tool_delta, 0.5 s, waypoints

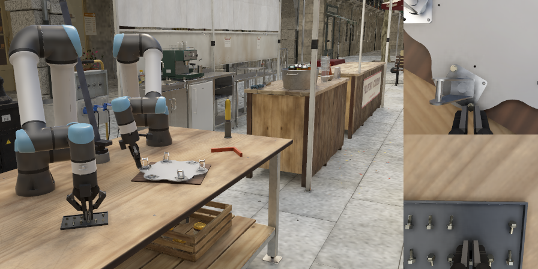R -381 547 1237, -1 100 4, 97 0 24, 3. L -292 524 1732, 21 97 8, 33 0 -94, 6. Camera 576, 0 23 97, 100 2 0

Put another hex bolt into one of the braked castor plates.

R500500493500500500497 L500500500500500500494
